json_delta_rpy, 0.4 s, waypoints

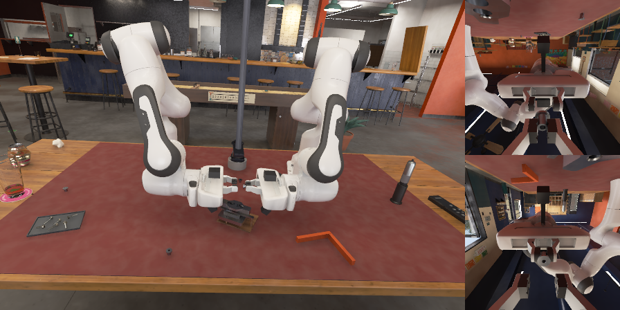R 492 -45 185, 0 100 0, -100 0 1, 30. L 490 6 181, -1 -100 0, 100 -1 0, 11. Camera 1167 -93 597, -91 5 -41, 3 100 6

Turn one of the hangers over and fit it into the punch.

{"right": {"position": {"x": -2.9, "y": 24.2, "z": -0.5}, "rotation": {"roll": 0.9, "pitch": 0.0, "yaw": -0.2}}, "left": {"position": {"x": 0.1, "y": 0.7, "z": -0.4}, "rotation": {"roll": 0.0, "pitch": 0.0, "yaw": 0.1}, "grip": 0.08}}
